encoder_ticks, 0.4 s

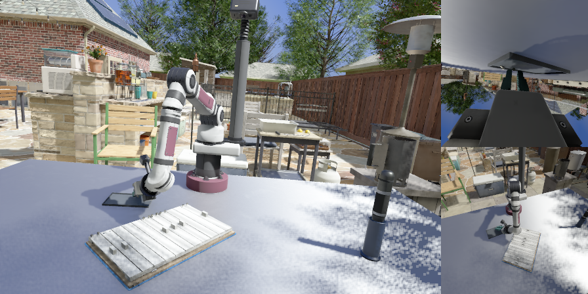R joints 16 62 104 -69 83 -36, 188 -224 21, -72 -49 -50, 56 -83 -1, 11. Camera 1064 57 396, -98 -1 -21, -3 100 7
2234,2749,3230,1263,2990,1640,11

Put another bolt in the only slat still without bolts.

2230,2742,3241,1265,2986,1645,11
